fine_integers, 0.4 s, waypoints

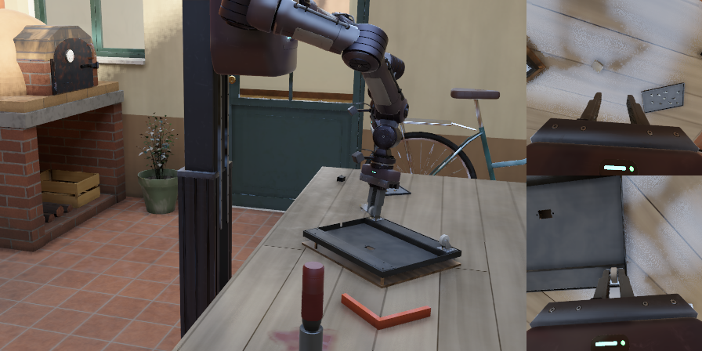R 379 24 828, -10 -14 -99, -74 67 -2, 15. L 356 293 921, 0 0 -100, -18 98 0, 46. Base. Camera 531 -1649 1367, -26 93 -26, 96 28 1
37936,2400,82803,12154,-27346,1264,1476,35612,29348,92093,-2897,31256,-66,4567,0,0,0

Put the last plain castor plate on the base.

37877,2416,82655,12154,-27335,1241,2576,35615,29338,92092,-2898,31256,-67,4567,10,-4,-2
